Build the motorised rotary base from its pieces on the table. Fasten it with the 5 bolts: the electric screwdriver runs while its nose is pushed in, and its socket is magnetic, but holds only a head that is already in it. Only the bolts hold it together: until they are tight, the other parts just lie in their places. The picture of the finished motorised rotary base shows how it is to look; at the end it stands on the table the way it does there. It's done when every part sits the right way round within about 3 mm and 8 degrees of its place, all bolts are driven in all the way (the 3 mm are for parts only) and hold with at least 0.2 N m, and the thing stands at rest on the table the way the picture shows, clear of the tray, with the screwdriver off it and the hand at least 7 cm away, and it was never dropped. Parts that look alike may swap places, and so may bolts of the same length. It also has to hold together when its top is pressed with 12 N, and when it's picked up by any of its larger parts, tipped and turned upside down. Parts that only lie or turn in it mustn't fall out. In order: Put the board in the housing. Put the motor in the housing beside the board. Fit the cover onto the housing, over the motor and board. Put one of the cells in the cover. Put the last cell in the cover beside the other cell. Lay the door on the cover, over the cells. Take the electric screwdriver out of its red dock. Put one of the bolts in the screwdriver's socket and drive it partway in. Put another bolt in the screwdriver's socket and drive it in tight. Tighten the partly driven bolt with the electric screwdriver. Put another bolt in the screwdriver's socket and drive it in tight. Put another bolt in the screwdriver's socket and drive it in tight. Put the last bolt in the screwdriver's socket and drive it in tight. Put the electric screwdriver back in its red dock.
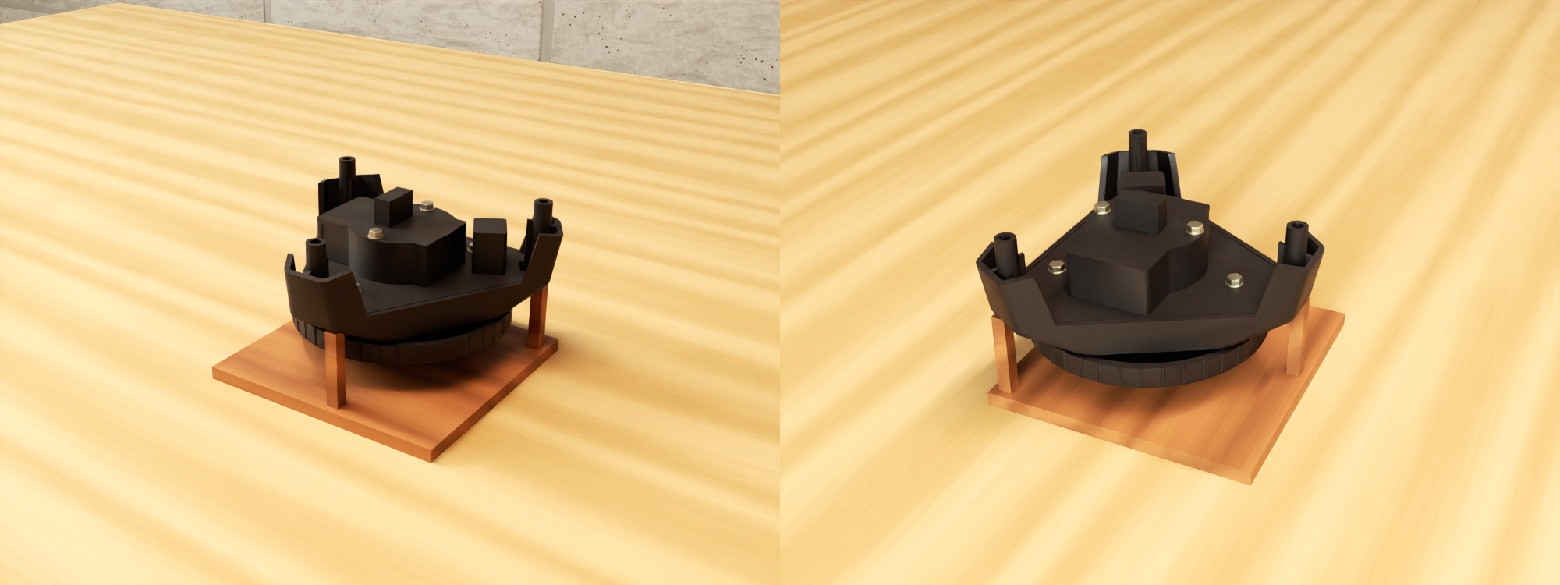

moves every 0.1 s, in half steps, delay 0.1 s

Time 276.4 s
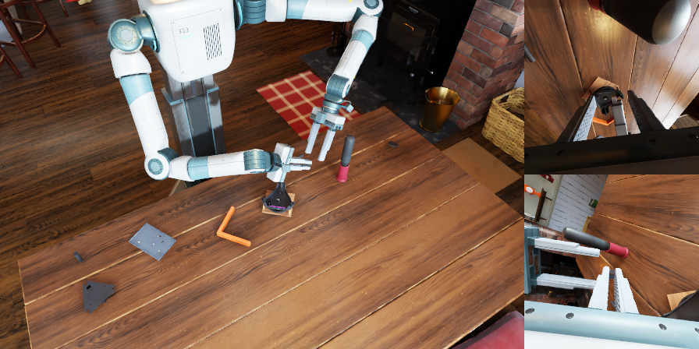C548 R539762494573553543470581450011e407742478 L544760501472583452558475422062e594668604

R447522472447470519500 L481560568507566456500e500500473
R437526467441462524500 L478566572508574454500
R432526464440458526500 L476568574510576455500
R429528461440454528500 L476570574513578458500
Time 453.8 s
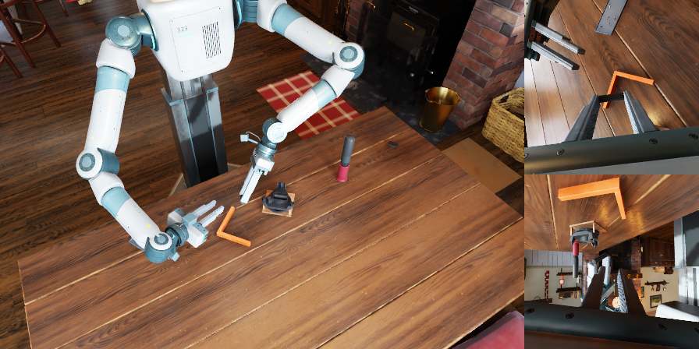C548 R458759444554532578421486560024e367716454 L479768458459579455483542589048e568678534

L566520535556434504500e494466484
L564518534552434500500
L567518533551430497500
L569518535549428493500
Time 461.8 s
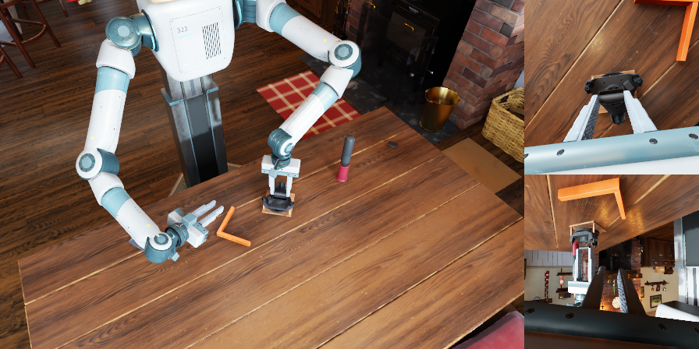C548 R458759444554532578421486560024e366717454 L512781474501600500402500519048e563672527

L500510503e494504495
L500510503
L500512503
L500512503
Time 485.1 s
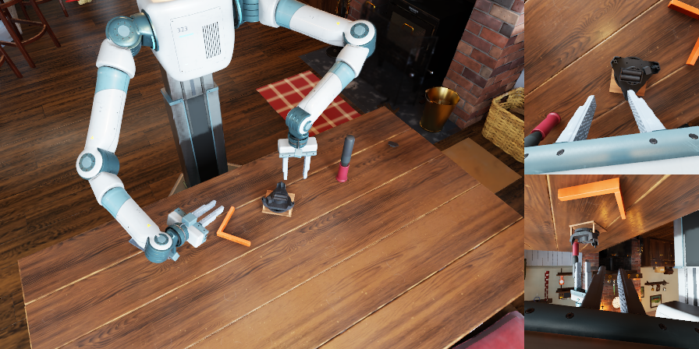C548 R458759444554532578421486560024e367716454 L527767485499600498401499488062e576663542

L584424558498448503500e553456602
L584424558499448504500
L586422559499448504500
L586422562498448506500
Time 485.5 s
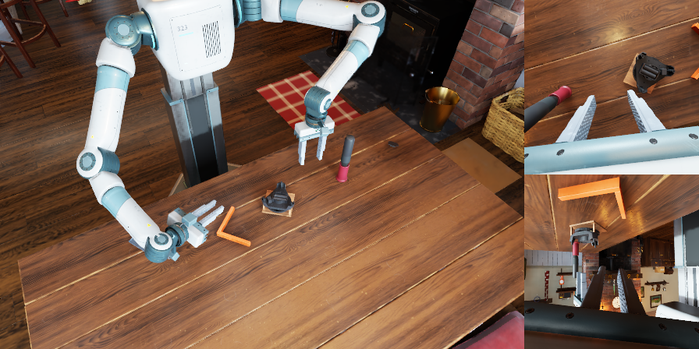C548 R458759444554532578421486560024e367716454 L541754493498600496409496460062e586655559

L586422562498448506500e532464614
L584432561498448506500
L586444559499446504500
L591464563501444506500
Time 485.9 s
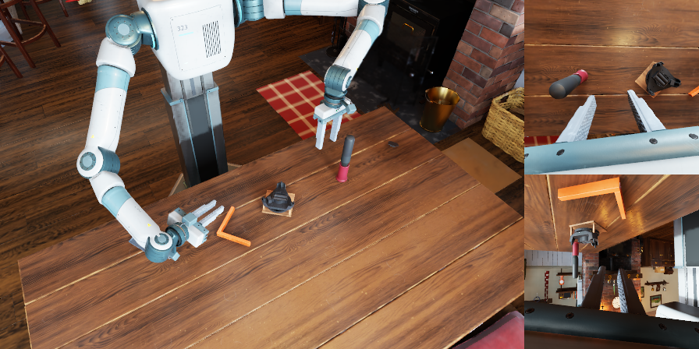C548 R458759444554532578421486560024e367716454 L555742503496600493425493435062e592649579

L595480566500442507500
L600494570500440507500
L604502572500438507500
L604510572499436509500e498514595
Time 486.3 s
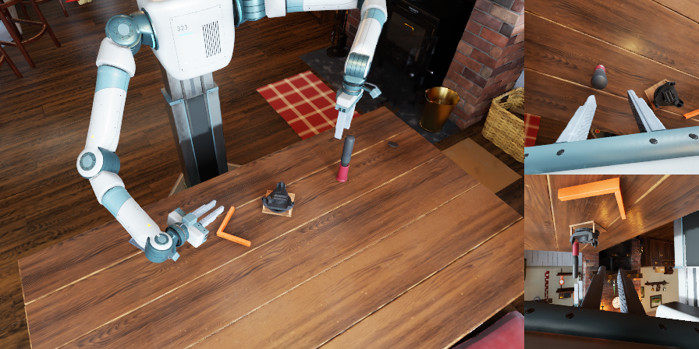C548 R458759444554532578422486560024e367716454 L571739513494599492450490414062e594650597

Re507504497 L602518571499436509500
L595530566500440507500
L589542561500444507500
L584560561501448508500
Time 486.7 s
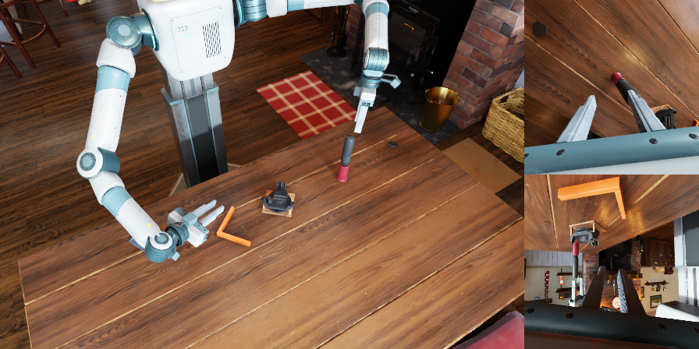C548 R458759444554532578422486560024e367716454 L587743524493599489483488402062e594652613

L584570558501450508500
L584576558501450508500
L584578558500448507500
L583576559500450507500
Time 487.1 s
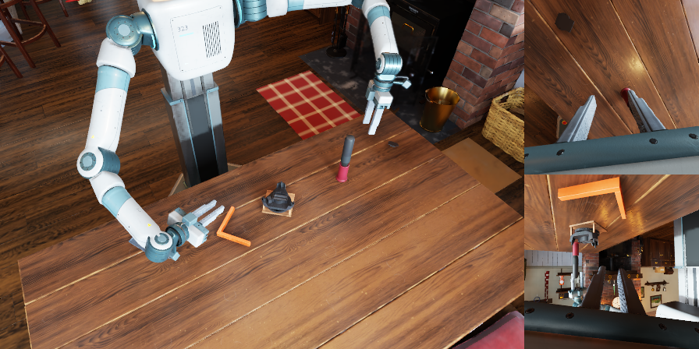C548 R458759444554532578422486560024e367716454 L601754533490599487512488401062e593656620

L581574558500450507500
L581574558501452508500
L581576558501450508500
L583578559501450508500
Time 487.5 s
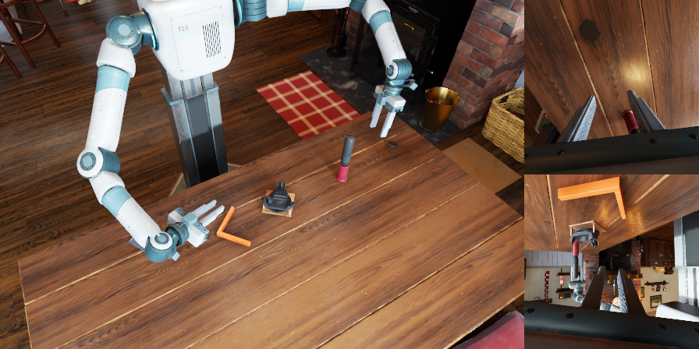C548 R458759444554532578422486560024e367716454 L615767543489598485540490409062e592661623

L586578559501448508500e503530472
L586578559503448510500
L586578559503448510500
L582576554501452508500
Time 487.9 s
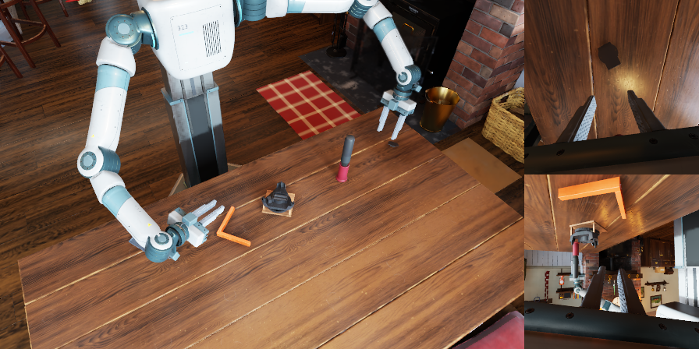C548 R458759444554532578422486560024e367715454 L627779551488598483562494422062e592666620

L576570552501456508500
L561556542501464506500
L544540531502472504500
L526522519
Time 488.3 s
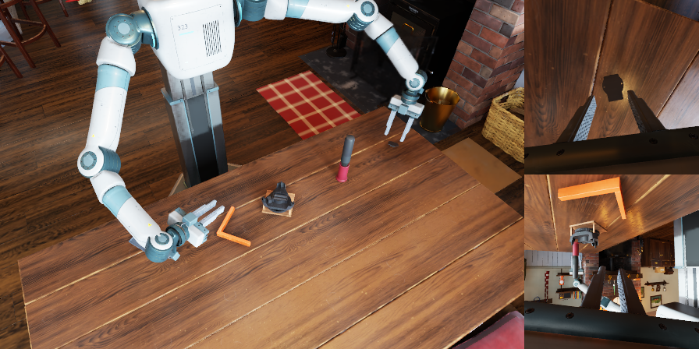C548 R458759444554532578422486560024e368715454 L641792560486597481581500442062e592675612

hold
hold
hold
hold
hold
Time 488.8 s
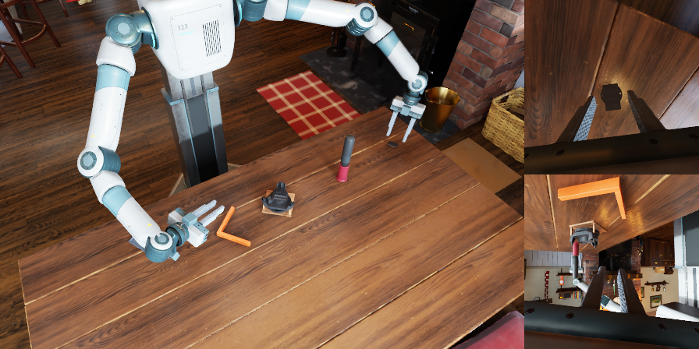C548 R458759444554532578422486560024e367715454 L643794561487597481584500446062e592679610

hold
hold
L497496500500498500500
hold
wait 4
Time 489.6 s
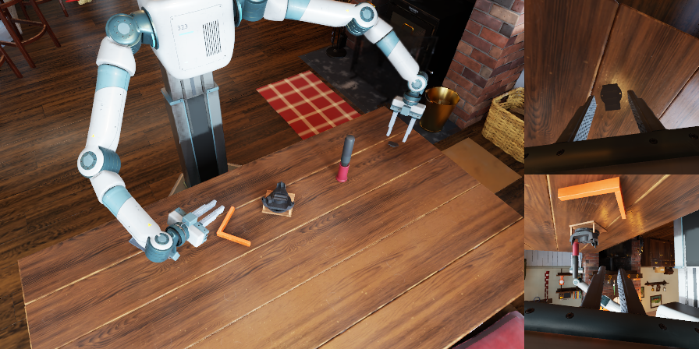C548 R458759444554532578421486560024e368715454 L643794561487597481584501446062e592679610

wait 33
L496498502
L496500502
L496502499
L495504497
L495506497500502500500
L495508497
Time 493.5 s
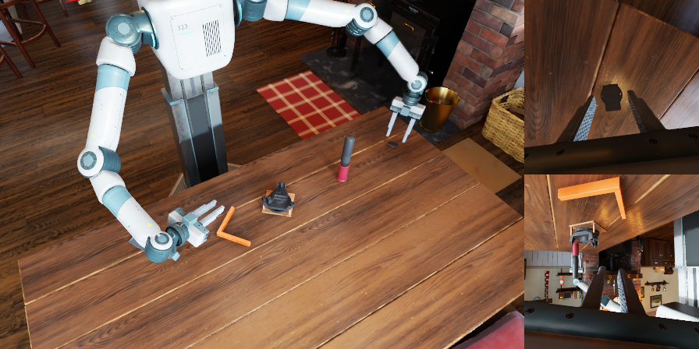C548 R458759444554532578422486560024e368715454 L643795561487597481584501446062e592680609

L494510498
L494510498
L494510498
L495510497
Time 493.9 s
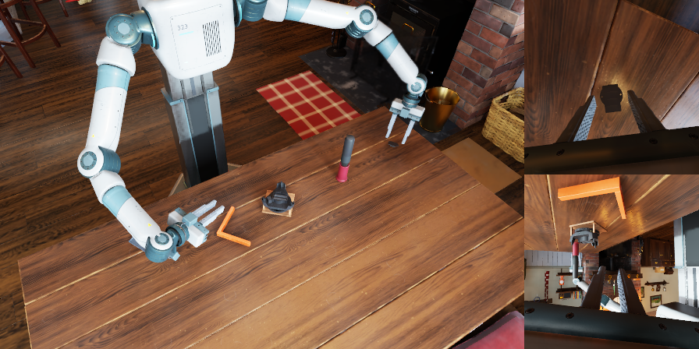C548 R458759444554532578422486560024e368715454 L643796561487597481584501446062e591681608

L495512497
L497512498
L496512499
L496510499
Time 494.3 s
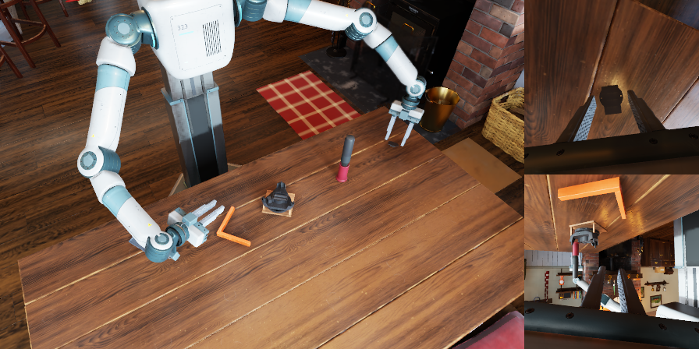C548 R458759444554532578421486560024e368715454 L642799560487597481584501446062e591683606

L496508499
L497506498
L497504498
L494502498
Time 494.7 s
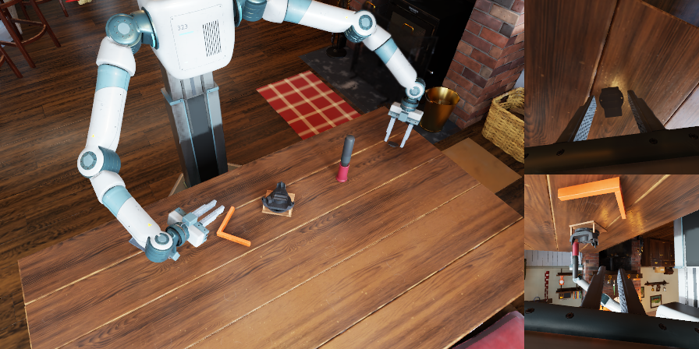C548 R458759444554532578422486560024e368715454 L642801560487597481584501446062e590685605

L496500499
hold
hold
hold
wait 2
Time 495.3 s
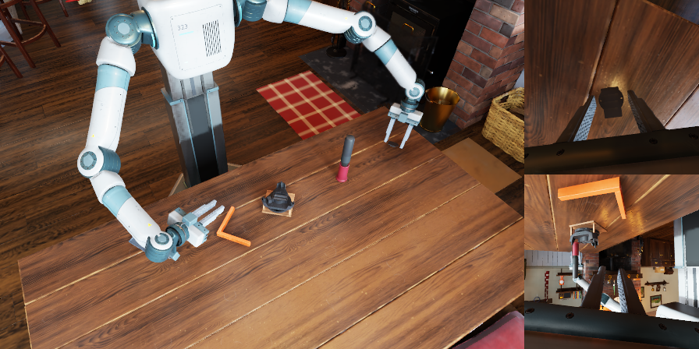C548 R458759444554532578421486560024e368715454 L642802559487597481584501446062e590685605

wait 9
L497498500500500500460
L497498500500500500460
L497498500500500500460
L497496500500500500490
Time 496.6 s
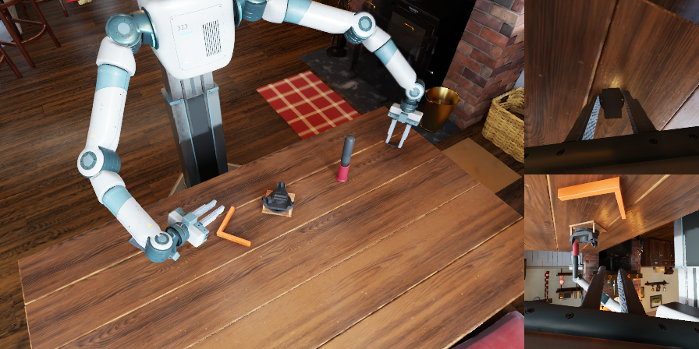C548 R458759444554532578421486560024e368715454 L642802559486597481584501446047e590686605

L496496502500500500490
L496496502500500500490
hold
hold
L497496500
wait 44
R499498502498500499503
R502494504496498495500 L497492500
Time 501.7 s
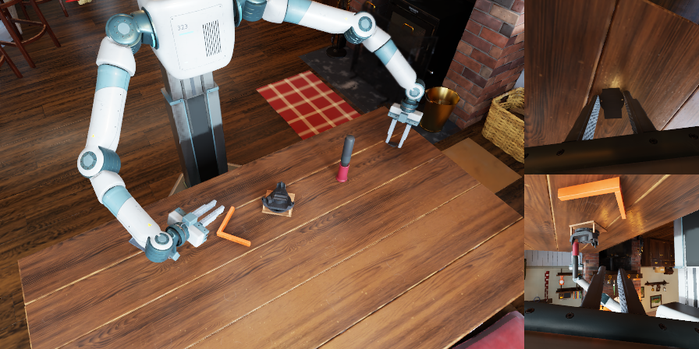C548 R458759444554532578421486560025e368715454 L642802559486597481584501446047e590686605

R508490506494494488495 L497486500
R517480510487490476500 L494472501
R529472514481484464500 L488456496499500502500
R539462518473480451500 L473436486497498505500
